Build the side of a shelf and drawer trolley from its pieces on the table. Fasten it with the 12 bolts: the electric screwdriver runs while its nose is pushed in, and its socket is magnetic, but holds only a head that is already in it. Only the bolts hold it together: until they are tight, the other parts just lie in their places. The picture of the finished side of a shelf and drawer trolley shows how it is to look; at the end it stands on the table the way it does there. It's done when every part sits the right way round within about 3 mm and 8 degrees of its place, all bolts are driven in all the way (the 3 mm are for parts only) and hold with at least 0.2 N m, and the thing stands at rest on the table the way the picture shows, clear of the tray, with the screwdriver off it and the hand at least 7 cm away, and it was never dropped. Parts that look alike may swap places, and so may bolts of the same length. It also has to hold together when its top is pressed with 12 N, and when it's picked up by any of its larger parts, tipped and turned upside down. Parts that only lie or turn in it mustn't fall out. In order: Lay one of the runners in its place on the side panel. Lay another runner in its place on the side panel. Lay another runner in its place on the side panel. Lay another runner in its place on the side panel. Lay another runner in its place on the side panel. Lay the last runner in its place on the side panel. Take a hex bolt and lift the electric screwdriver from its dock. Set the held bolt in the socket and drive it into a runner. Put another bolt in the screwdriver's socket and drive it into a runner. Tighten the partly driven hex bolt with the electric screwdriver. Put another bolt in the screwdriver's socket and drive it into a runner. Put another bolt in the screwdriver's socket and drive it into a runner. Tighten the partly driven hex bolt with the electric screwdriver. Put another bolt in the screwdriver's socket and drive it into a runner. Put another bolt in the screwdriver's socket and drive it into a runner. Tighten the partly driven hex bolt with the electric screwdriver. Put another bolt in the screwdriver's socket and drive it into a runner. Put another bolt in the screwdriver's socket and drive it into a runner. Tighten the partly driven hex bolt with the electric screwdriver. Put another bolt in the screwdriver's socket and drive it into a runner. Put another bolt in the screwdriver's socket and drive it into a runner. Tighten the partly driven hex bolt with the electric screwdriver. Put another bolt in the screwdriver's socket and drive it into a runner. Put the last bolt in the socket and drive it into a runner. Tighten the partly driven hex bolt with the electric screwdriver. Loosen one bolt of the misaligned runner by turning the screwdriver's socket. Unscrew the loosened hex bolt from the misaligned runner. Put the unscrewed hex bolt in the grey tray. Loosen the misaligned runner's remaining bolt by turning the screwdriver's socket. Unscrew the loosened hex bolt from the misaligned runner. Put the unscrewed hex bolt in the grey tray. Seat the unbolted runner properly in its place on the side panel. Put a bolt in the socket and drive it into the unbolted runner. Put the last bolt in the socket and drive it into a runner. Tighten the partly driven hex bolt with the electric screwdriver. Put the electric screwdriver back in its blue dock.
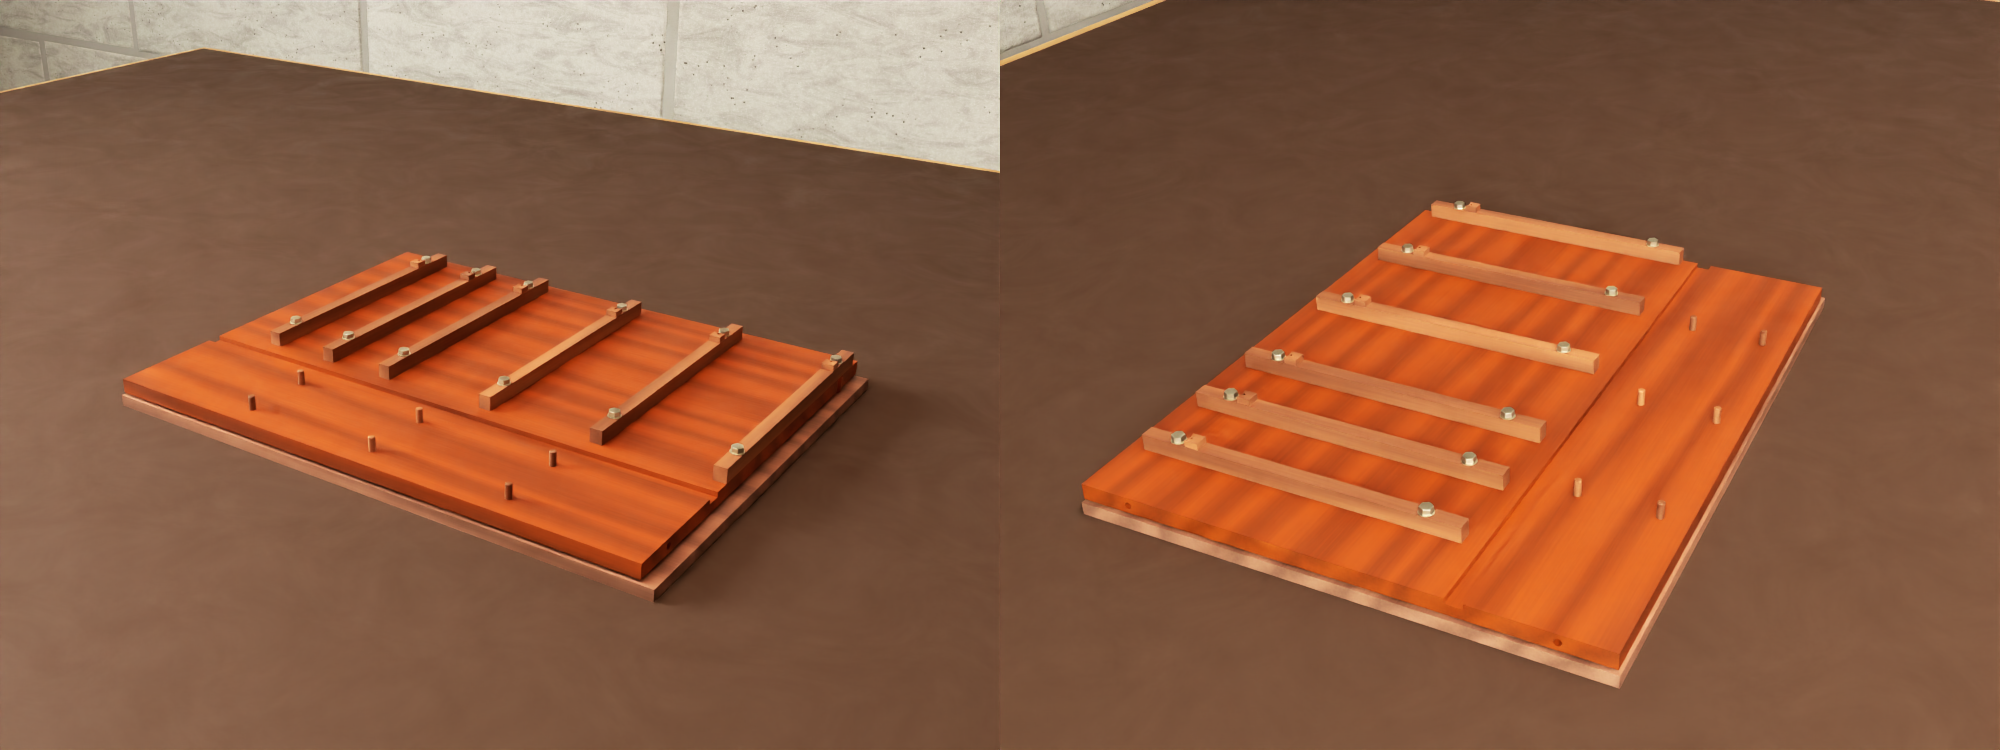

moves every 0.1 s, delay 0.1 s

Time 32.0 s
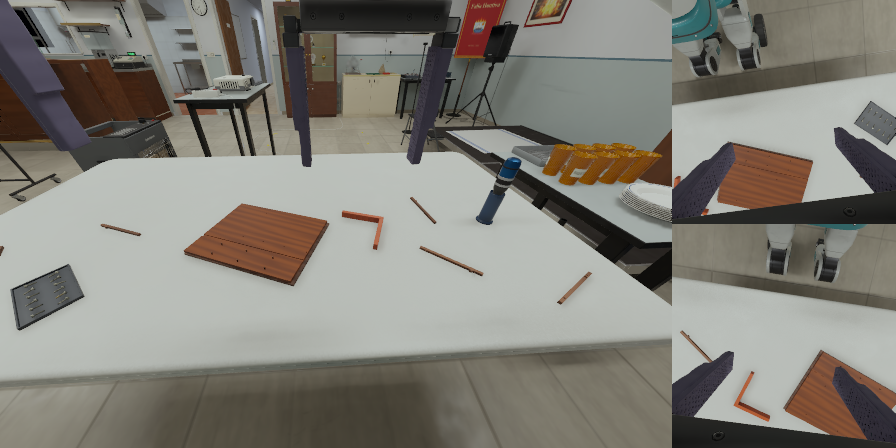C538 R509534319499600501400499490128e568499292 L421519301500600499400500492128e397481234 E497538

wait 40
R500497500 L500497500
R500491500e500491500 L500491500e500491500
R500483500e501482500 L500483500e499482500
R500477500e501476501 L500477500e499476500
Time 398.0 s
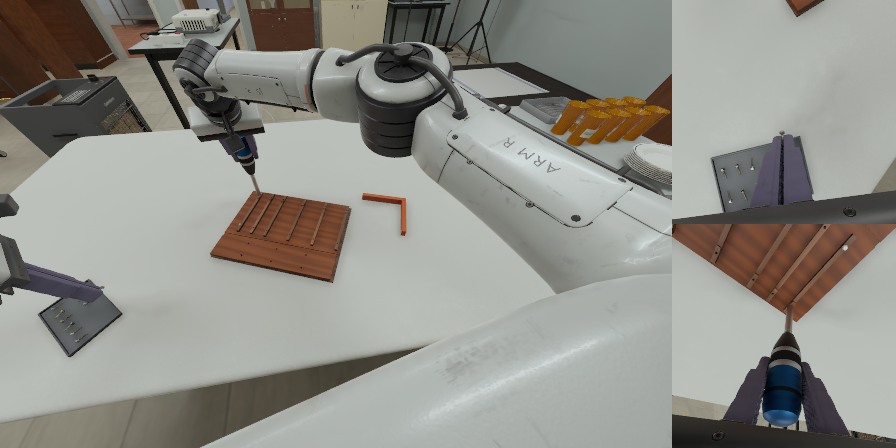C550 R439591378483586549406500466037e516528311 L382610290518597515580494440001e370551208 E480550

R500505500 L538497514512504486500
L538496513512504487500
L537497513512504487500
L537497513512504486500
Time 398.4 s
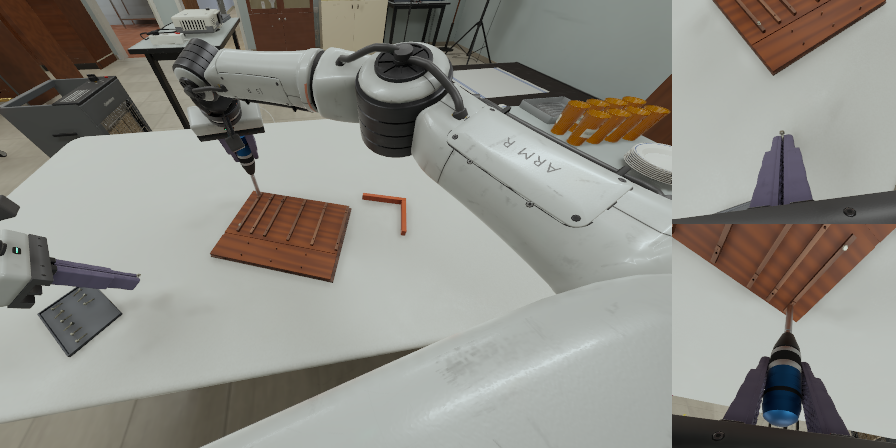C550 R439591378483586549406500466037e516528311 L399608296539587530574489434001e370552204 E480550

R500505500 L537496512512504487500
L537494513512503487500
R500505500 L538493513513503487500
R500506500 L538494512513503487500
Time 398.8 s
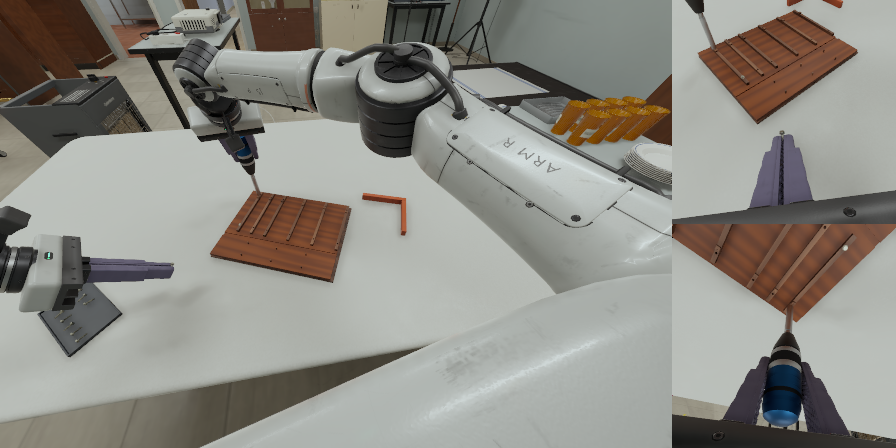C550 R439591378483586549406500466037e516528311 L415607302556571542568488428001e371556202 E480550

L538495512513502487500e503512501
L537495513513502488500
L536494513513502488500
L535493512513502488500
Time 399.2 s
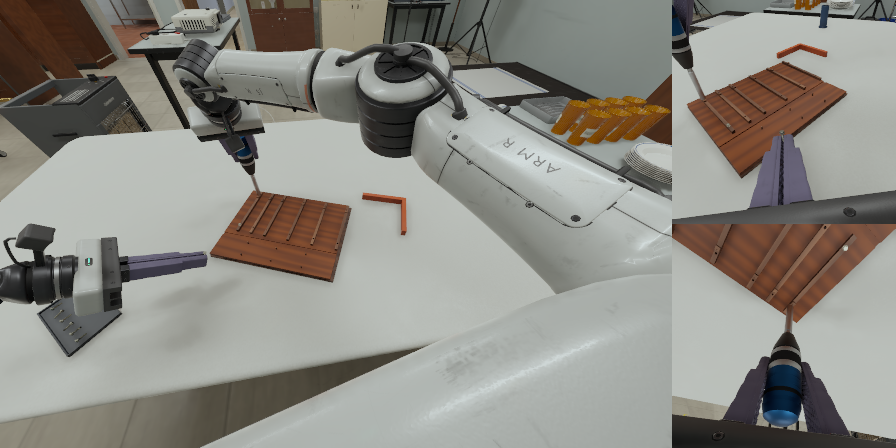C550 R439591378483586549406500466037e516528311 L432604308570550552563492423001e373562202 E480550

L535494511513502488500
L533494510513501488500
R500506500 L530495509512500489500
L523497508509500492500
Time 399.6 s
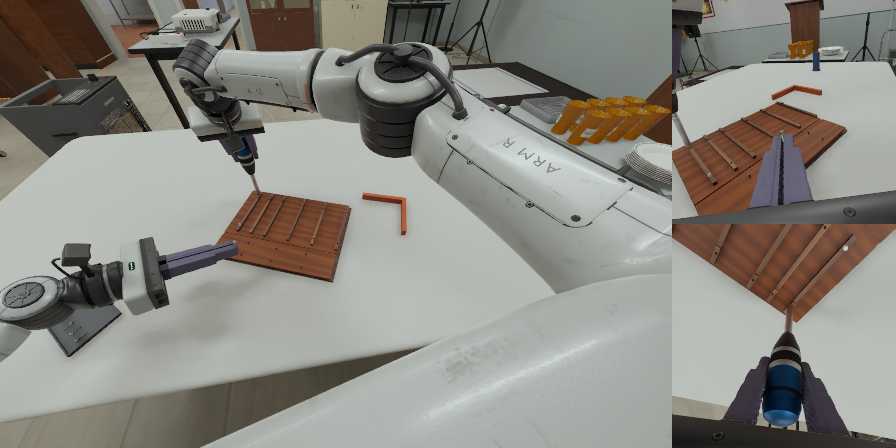C550 R439591378483586549406500466037e516528311 L447602313578525557560497420001e378574205 E480550

L516498506506500495500
L509499502503500497500
hold
L500500500
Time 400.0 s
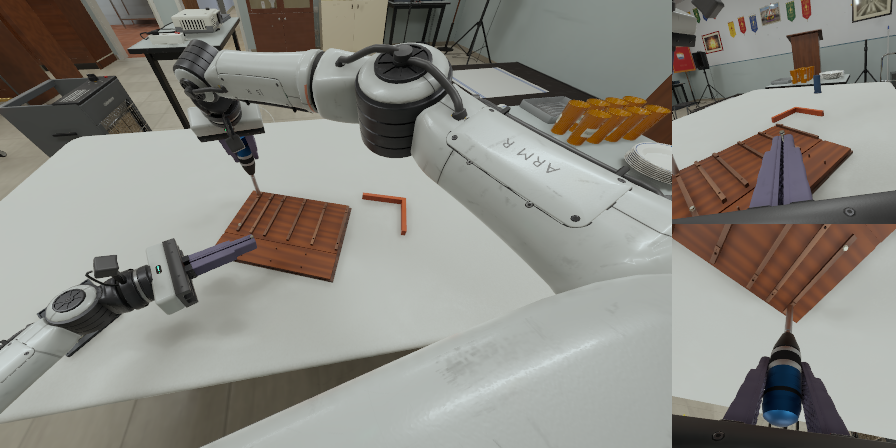C550 R439591378483586549406500466037e516528311 L455601316579512560560500420001e383583206 E480550

hold
R500506500
hold
hold
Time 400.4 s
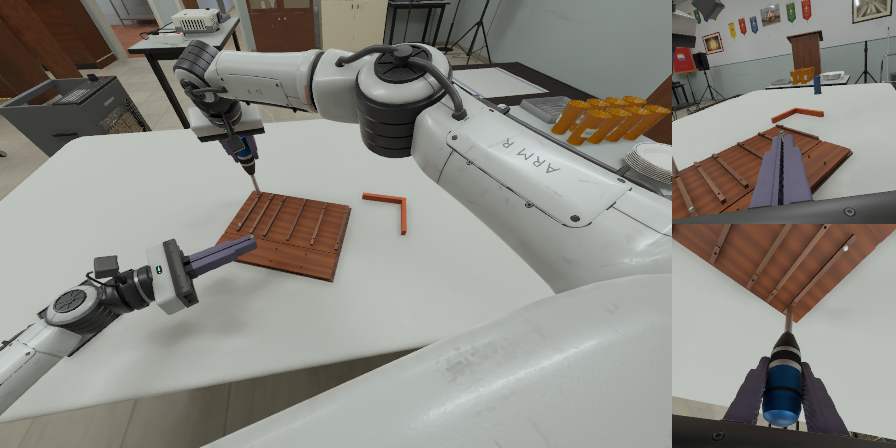C550 R439591378483586549406500466037e516529311 L455601316580512560560500420001e383583206 E480550

hold
hold
R500506500
R500506500500501500500
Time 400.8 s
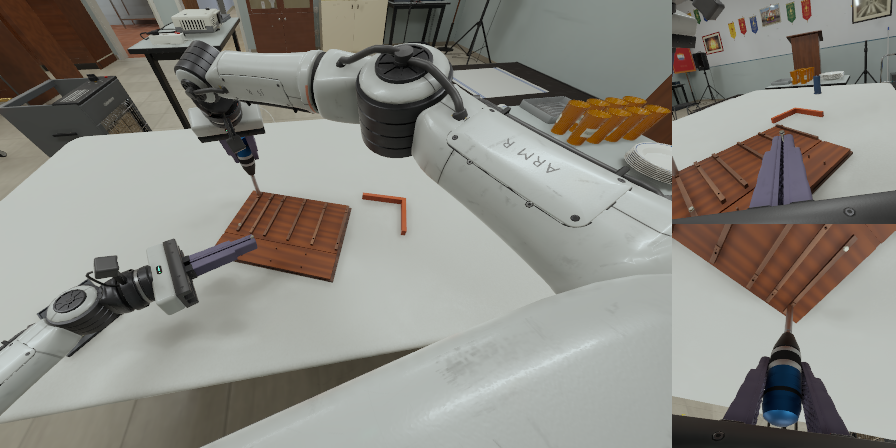C550 R439592378483586549406500466037e516529312 L455601316580512559560500420001e383583206 E480550

hold
hold
hold
hold
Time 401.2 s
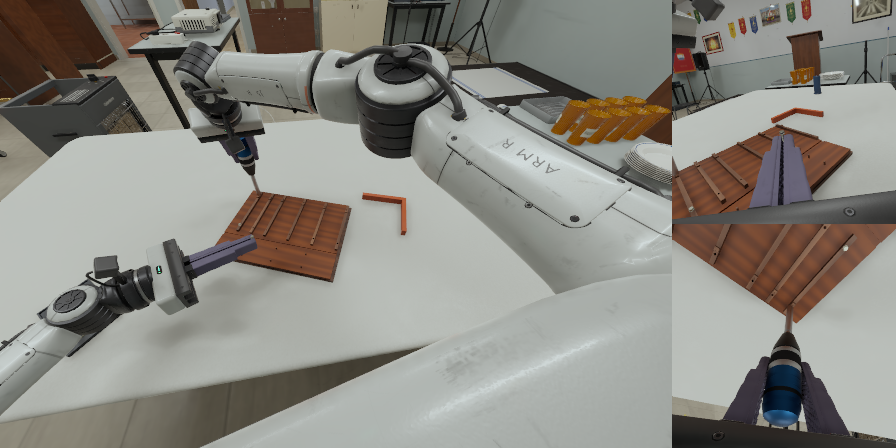C550 R439592378483586549406500467037e516529311 L455601316580512559560500420001e383583206 E480550

hold
hold
hold
hold
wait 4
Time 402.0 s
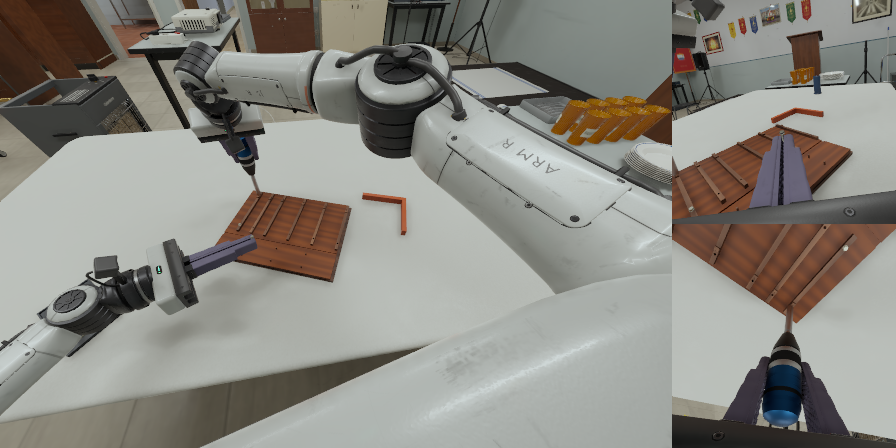C550 R439592378483586549406500467037e516529311 L455601316580512559560500420001e383583206 E480550

hold
hold
hold
hold
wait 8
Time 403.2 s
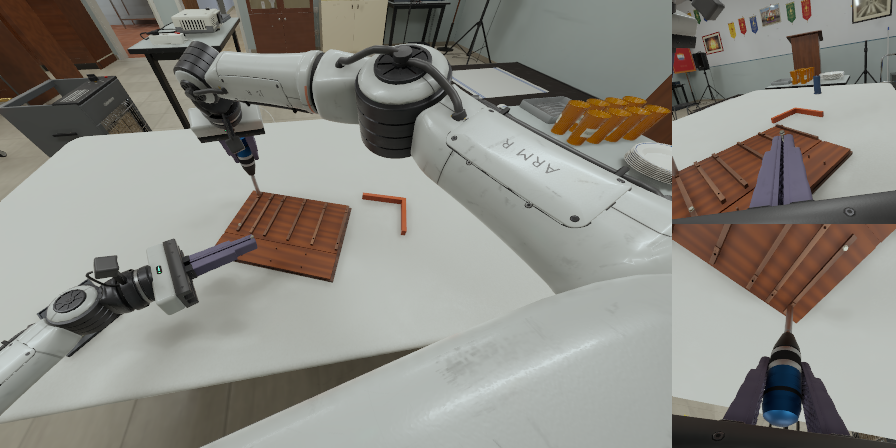C550 R439592378483586549406500467037e516529311 L455601316580512559560500420001e383583206 E480550

hold
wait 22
R499505500
R498502496504500499500
R497499492509500498500e505488501
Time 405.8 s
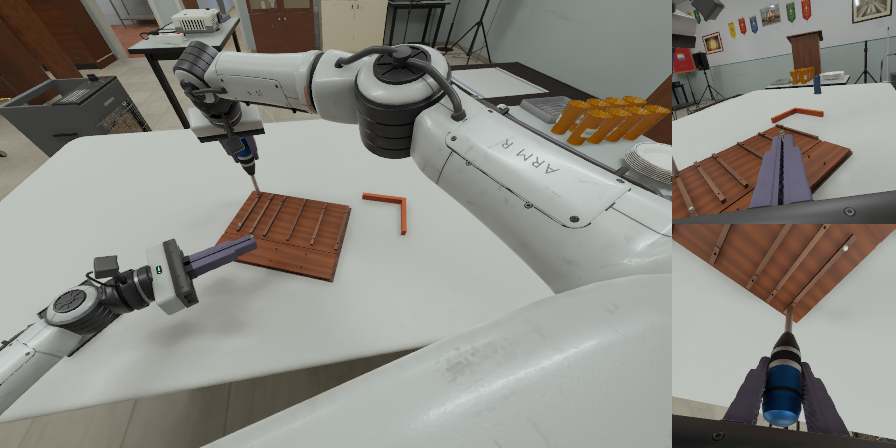C550 R439592377483585549406501467037e515529311 L455601316580512559560500420001e383583206 E480550

R497499488513500498500
R497501487514500498500
R496502487514500497500
R495502487514500497500
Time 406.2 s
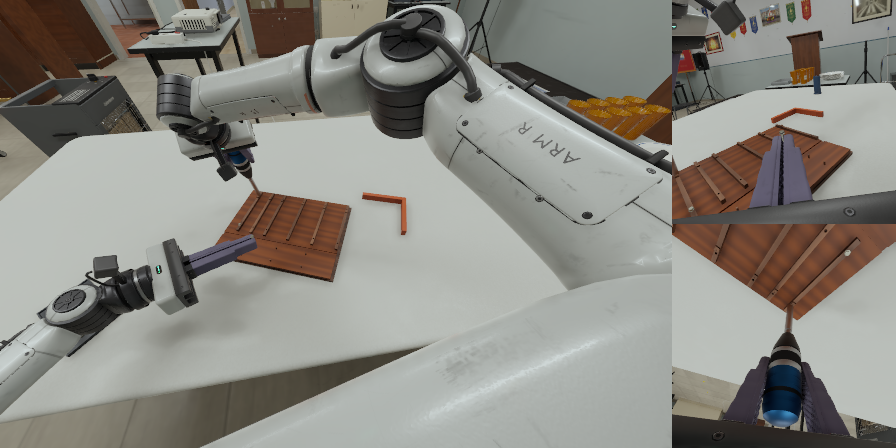C550 R438591372486575565406510468037e517523311 L455601316580512559560500420001e383583206 E480550

R496502488513500497500
R497500490511500498500e492501495
R498495495507500499500e498503500
R499489499
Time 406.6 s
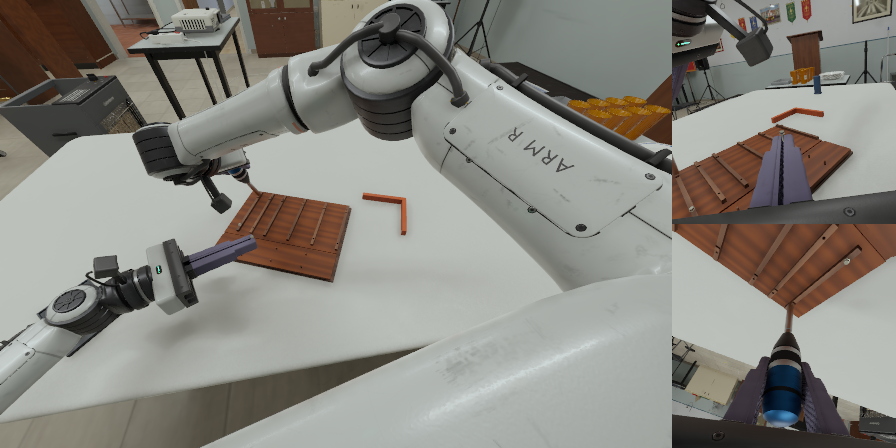C550 R437591367489563577406520471037e513522308 L455601316580512559560500420001e383583206 E480550

R499488495497498501500
R497492486491496502500
R496493480488496502500
R495493477486495502500
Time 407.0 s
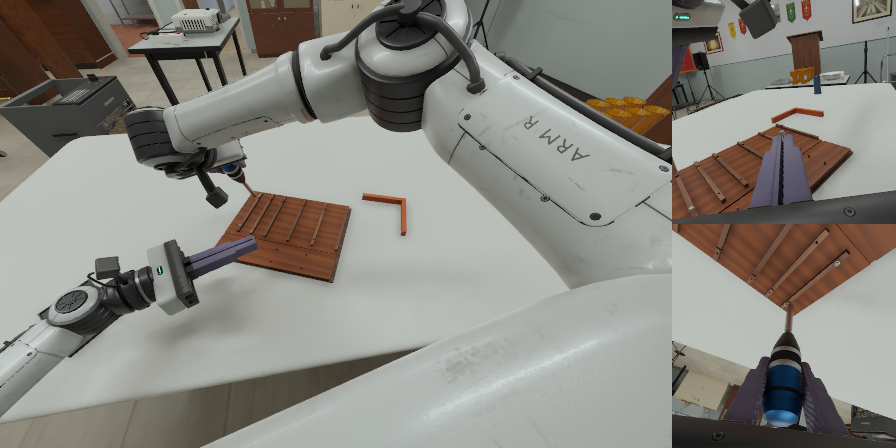C550 R436588363485568571407515466037e516520309 L455602316580512559560499420001e383583205 E480550

R494493476486494502500
R494493476486494502500
R495496479487495502500
R496501485490496502500
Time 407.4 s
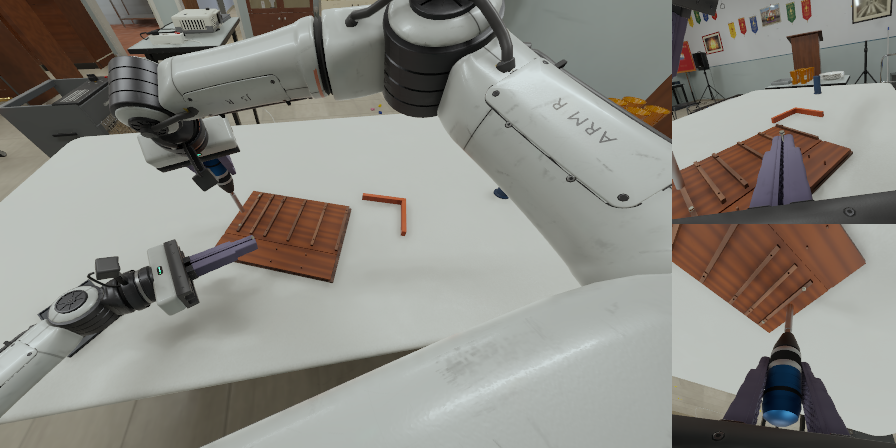C550 R434585352478582553411505456037e520517311 L455602316580512559560499420001e383583206 E480550

R498508491494498501500
R499512495497499500500
R499508498
R500502500
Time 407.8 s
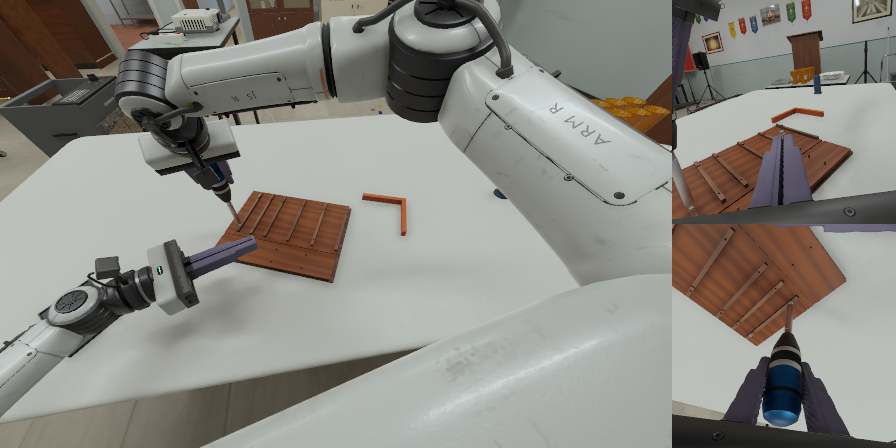C550 R433589348476586545412500453037e522519313 L455602316580512559560499420001e383583206 E480550

hold
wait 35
R500500500
R499502500
R499503500
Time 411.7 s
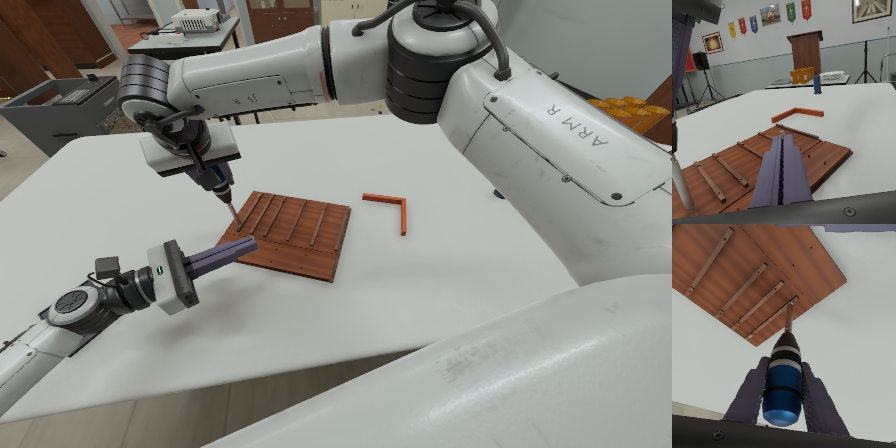C550 R433590348476586546412500453037e522520313 L455602316580512559560499420001e383583206 E480550

R500502500
R500501499
R500502499
R500503499
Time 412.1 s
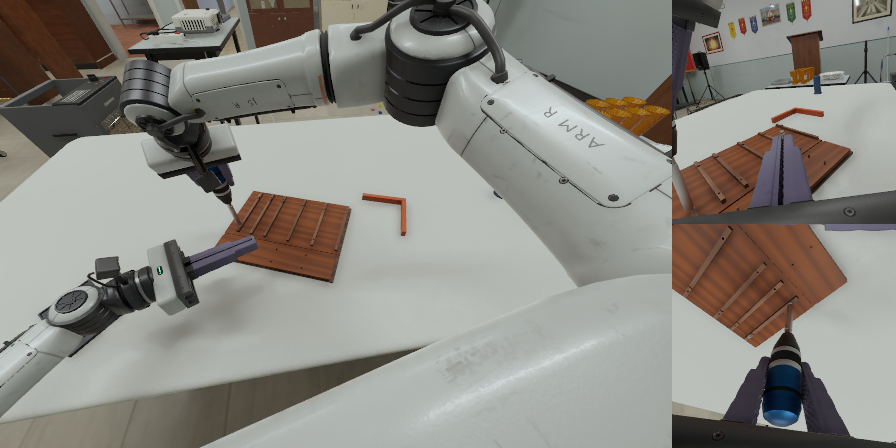C550 R433590348475585546412500453037e521520313 L455602316580512559560500420001e383583206 E480550

hold
hold
hold
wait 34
R500501500
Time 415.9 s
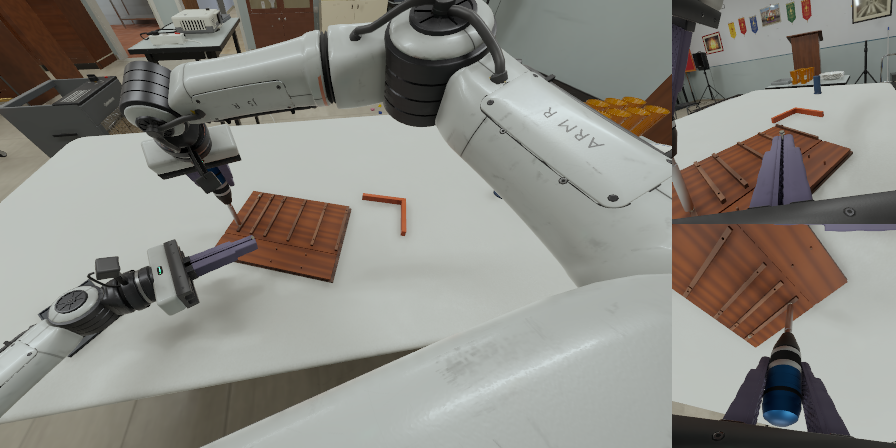C550 R433590348475585546412500453037e521520313 L455602316580512559560500420001e383583206 E480550

R500499499
R500499499
R501498499
R501499500
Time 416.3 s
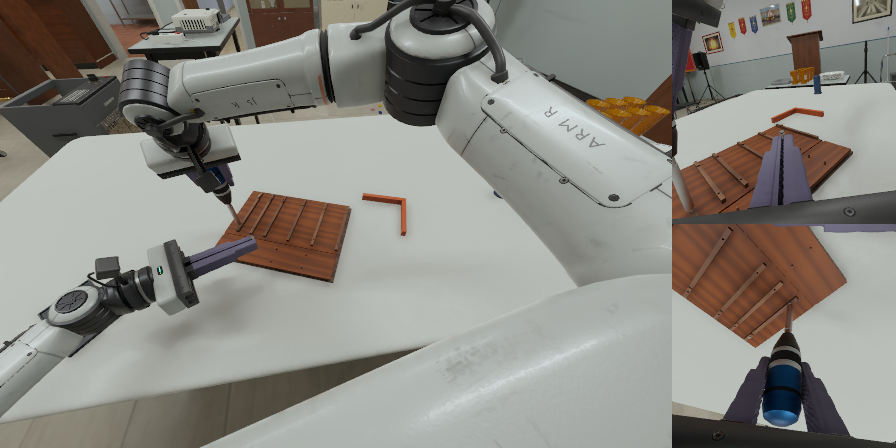C550 R433590348476586546412500453037e521520313 L455602316580512559560499420001e383583206 E480550

R501500500
R500501500
R500501500
R500502500
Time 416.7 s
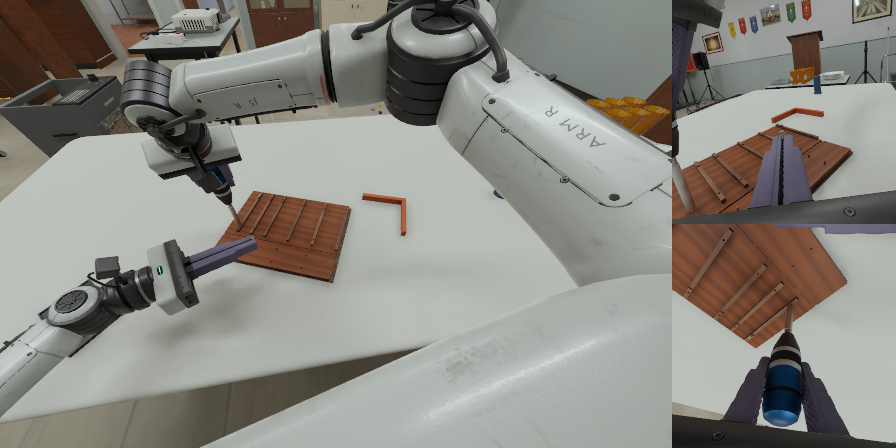C550 R433590348476586546412500453037e522520313 L455602316580512559560500420001e383583206 E480550

hold
hold
hold
hold
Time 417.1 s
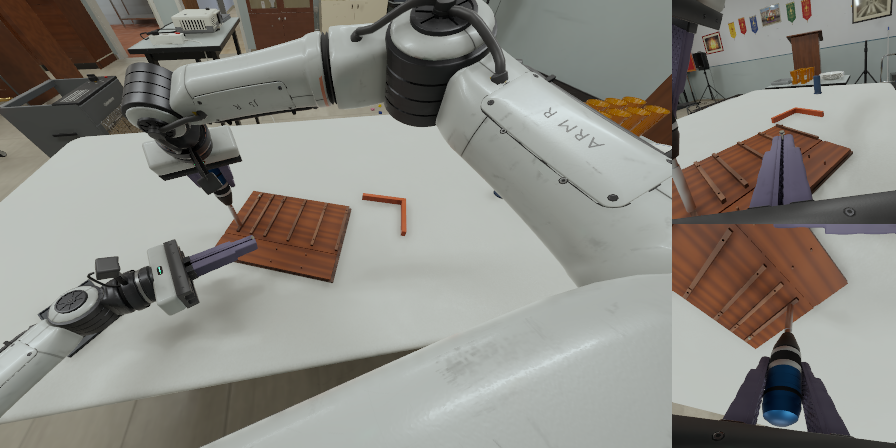C550 R433591348476586546412500453037e522520313 L455602316580512559560500420001e383583206 E480550

hold
hold
hold
hold
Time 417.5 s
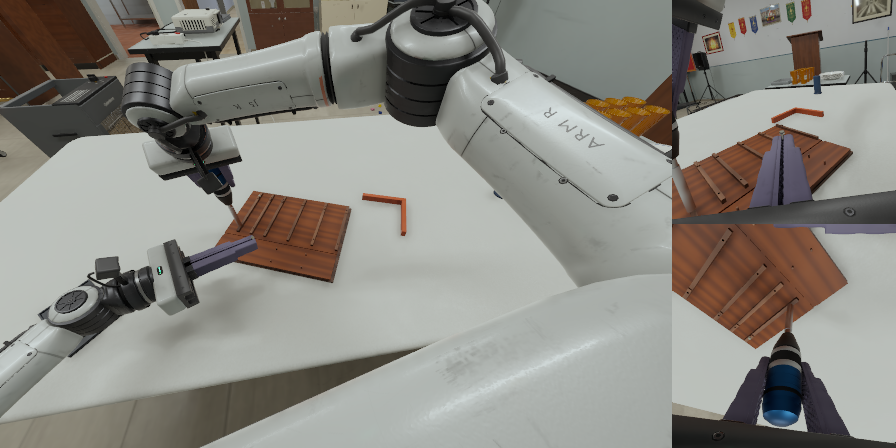C550 R433591348476586546412500453037e522520313 L455602316580512559560499420001e383583206 E480550

hold
hold
hold
hold
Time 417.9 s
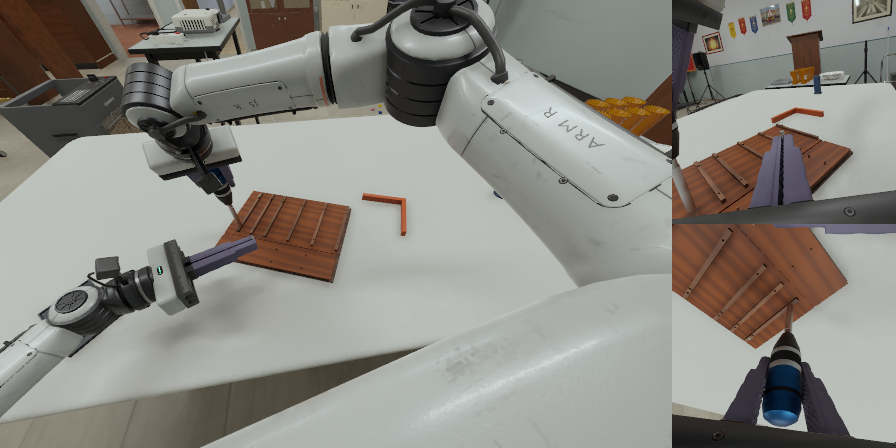C550 R433591348476586546412500453037e522520313 L455602316580512559560499420001e383583206 E480550

hold
hold
hold
hold
